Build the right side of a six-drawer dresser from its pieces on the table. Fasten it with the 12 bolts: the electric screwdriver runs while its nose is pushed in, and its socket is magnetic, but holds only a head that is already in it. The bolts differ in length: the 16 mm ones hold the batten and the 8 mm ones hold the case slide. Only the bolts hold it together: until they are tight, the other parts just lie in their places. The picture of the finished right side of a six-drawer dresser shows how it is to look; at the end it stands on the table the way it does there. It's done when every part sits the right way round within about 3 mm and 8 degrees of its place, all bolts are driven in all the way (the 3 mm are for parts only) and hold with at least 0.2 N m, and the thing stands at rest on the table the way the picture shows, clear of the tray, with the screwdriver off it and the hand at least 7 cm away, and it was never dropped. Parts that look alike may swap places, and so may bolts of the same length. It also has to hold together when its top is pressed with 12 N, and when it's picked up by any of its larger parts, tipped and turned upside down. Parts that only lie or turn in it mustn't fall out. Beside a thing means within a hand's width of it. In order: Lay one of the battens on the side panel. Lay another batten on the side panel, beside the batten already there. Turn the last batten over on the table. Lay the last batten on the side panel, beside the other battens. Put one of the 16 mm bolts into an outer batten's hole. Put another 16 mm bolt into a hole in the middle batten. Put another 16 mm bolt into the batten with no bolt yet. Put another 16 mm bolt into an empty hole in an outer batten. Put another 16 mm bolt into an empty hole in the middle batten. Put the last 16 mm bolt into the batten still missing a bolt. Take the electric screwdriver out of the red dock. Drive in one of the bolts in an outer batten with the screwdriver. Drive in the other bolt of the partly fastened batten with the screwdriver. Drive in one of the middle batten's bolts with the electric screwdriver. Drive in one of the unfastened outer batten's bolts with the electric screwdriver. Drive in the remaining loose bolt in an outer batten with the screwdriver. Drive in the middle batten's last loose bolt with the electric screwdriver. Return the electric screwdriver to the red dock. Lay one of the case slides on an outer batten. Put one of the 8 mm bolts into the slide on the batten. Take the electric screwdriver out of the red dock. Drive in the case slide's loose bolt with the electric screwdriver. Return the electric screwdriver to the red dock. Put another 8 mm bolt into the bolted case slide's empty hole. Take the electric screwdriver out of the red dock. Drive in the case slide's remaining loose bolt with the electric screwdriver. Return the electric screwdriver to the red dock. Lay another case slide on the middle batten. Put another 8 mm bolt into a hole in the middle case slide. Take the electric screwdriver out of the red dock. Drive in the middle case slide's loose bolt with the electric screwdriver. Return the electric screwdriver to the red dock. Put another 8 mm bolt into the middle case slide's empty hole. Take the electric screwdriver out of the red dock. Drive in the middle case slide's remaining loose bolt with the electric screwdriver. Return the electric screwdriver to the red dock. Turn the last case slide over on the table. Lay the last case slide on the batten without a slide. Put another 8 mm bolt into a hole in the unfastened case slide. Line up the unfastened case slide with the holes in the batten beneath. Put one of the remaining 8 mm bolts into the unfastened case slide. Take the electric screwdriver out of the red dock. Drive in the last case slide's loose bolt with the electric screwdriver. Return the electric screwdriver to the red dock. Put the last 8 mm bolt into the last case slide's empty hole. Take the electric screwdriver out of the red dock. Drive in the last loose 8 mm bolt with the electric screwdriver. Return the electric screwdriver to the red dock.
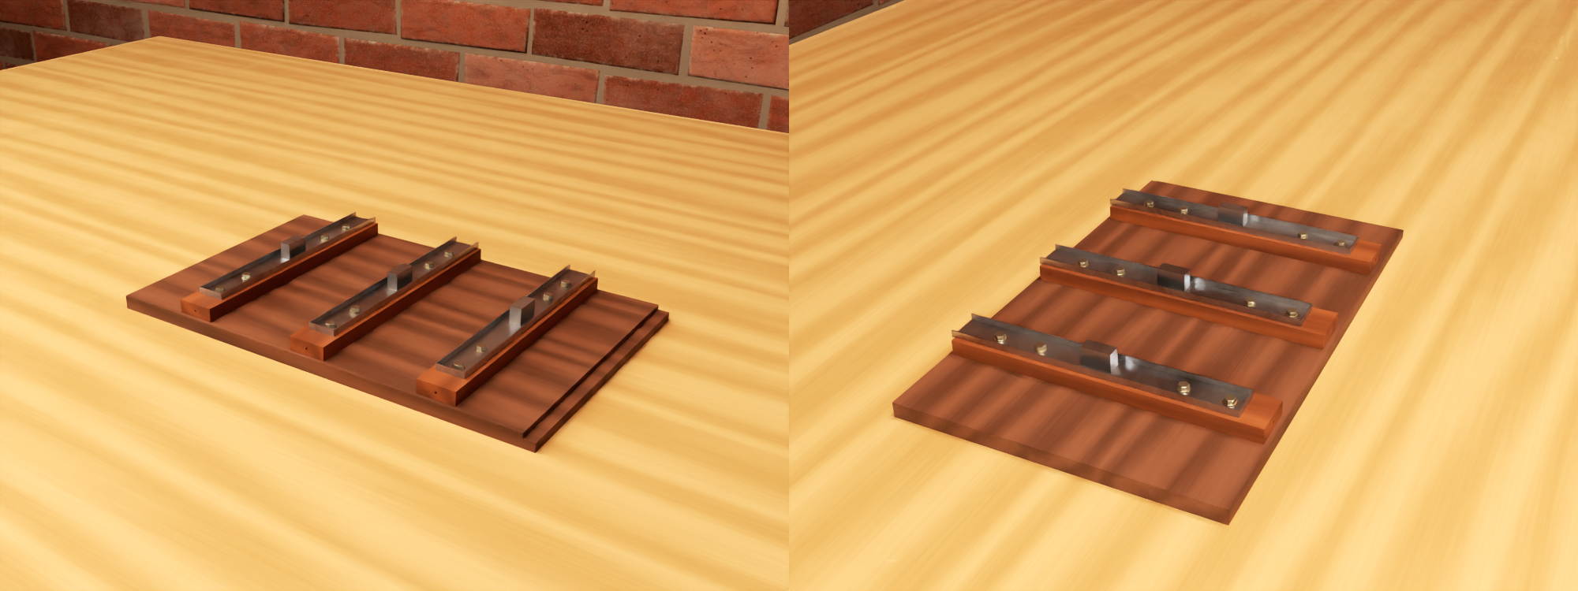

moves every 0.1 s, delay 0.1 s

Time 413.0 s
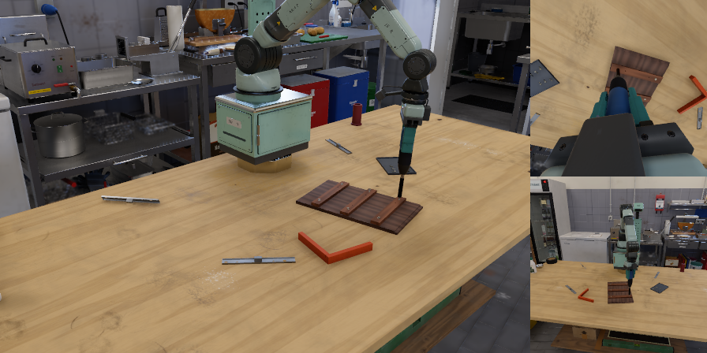C523 R600619571496600500482500402035e550507604

R500500500
R500501500
hold
R500499500
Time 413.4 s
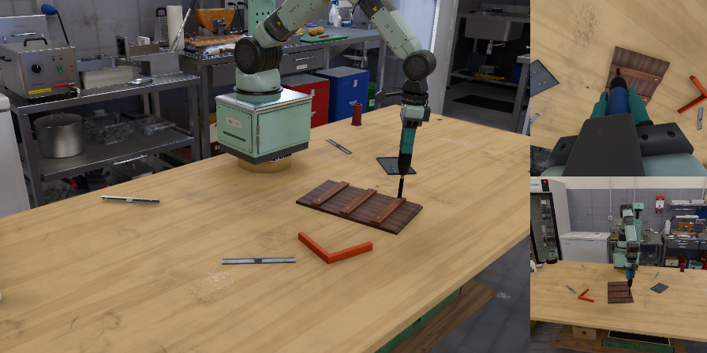C523 R600619571495600500482500402035e551507604

R500499500
hold
R500500500
hold
hold
R500501500
hold
R500500500
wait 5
R500502500
hold
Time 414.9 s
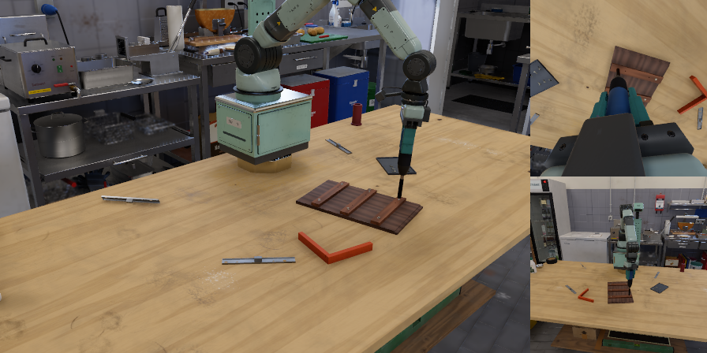C523 R600619571495600500482500402035e551507604

R500503500
hold
hold
R500503500
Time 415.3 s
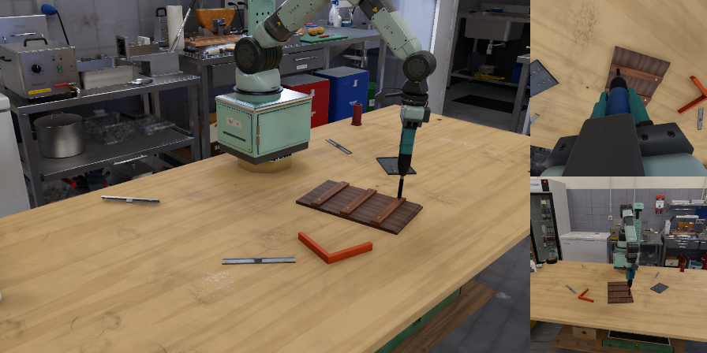C523 R600620571495600500482500402035e551507603

hold
hold
R500503500
hold
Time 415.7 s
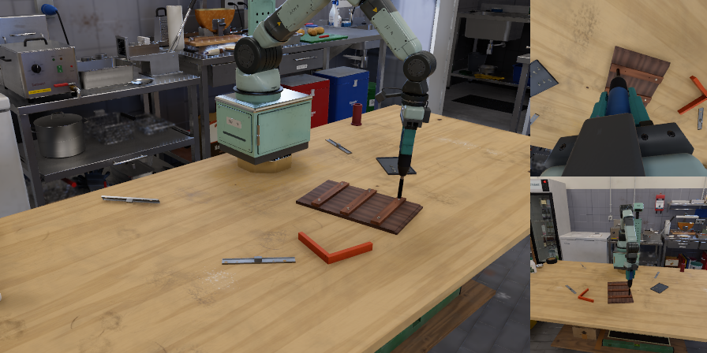C523 R600620571495600500482500402035e551507603

hold
R499503500
hold
R499503500
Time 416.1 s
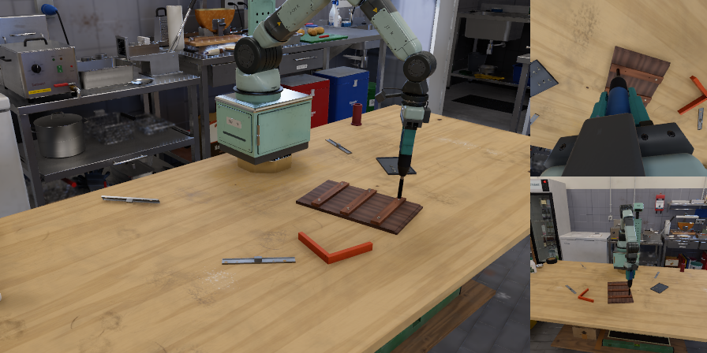C523 R600620571496600501482500402035e551507603

hold
hold
R500504500
hold
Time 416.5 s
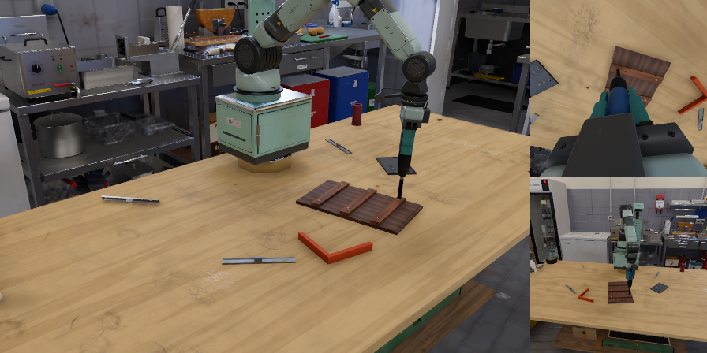C523 R600620571496600501482500402035e551508603

hold
hold
hold
hold
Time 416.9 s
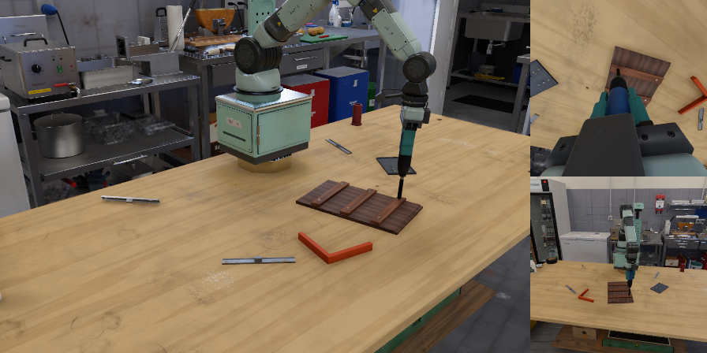C523 R600620571495600501482500402035e551508603

hold
hold
hold
R499504500
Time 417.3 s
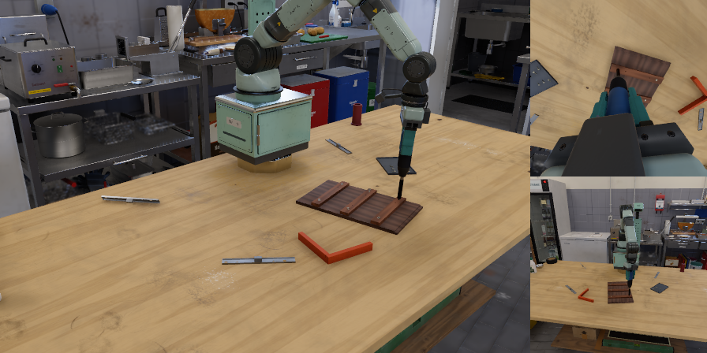C523 R600620571495600501482500402035e551508603

hold
hold
hold
hold
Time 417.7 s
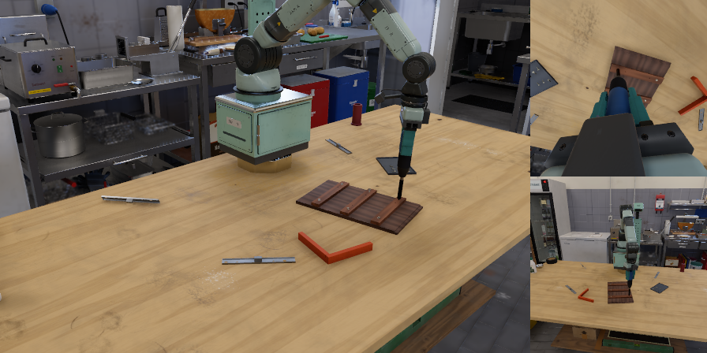C523 R600621571496600501482500402035e551508603

hold
hold
hold
hold
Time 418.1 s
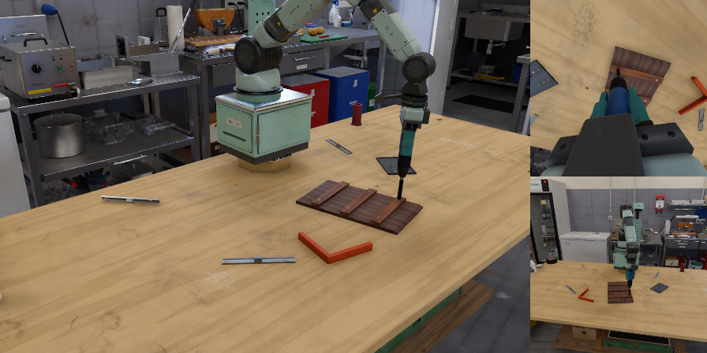C523 R600621571496600501482500402035e551508603

hold
R500504500
hold
hold
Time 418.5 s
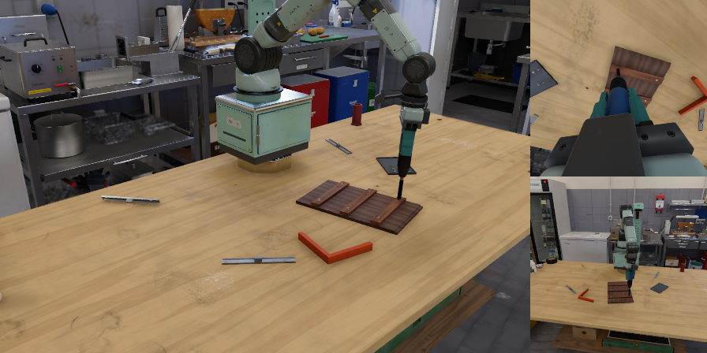C523 R600621571496600501482500402035e551508603

hold
hold
hold
hold
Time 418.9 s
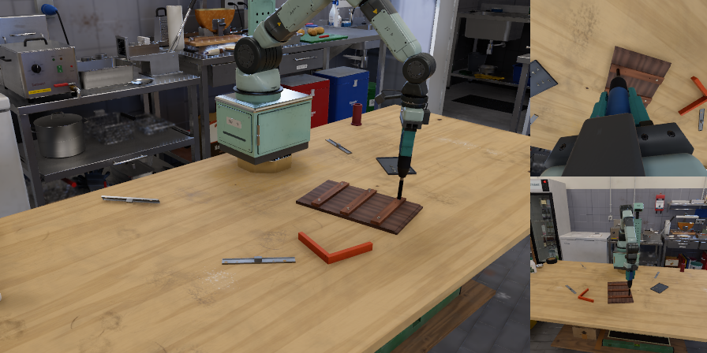C523 R600621571496600501482500402035e551508603

hold
hold
R499504500
hold
